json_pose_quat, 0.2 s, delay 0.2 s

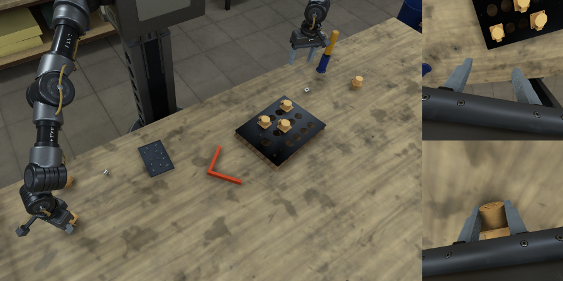R 559 -626 37, 0 0 -100, -83 -56 0, 38. L 509 367 267, 0 -2 -100, -33 -94 2, 66. Base. Camera 1138 -460 1047, -49 34 -80, 54 84 3
{"right": {"position": [0.559, -0.626, 0.037], "rotation": [0.000, 0.882, -0.471, 0.000], "gripper": 0.038}, "left": {"position": [0.509, 0.367, 0.267], "rotation": [0.010, 0.986, -0.167, 0.000], "gripper": 0.066}, "base": [0.000, 0.000, 0.000]}

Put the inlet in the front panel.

{"right": {"position": [0.554, -0.601, 0.094], "rotation": [-0.015, 0.875, -0.484, -0.016], "gripper": 0.000}, "left": {"position": [0.504, 0.282, 0.265], "rotation": [0.065, 0.989, -0.133, 0.000]}}
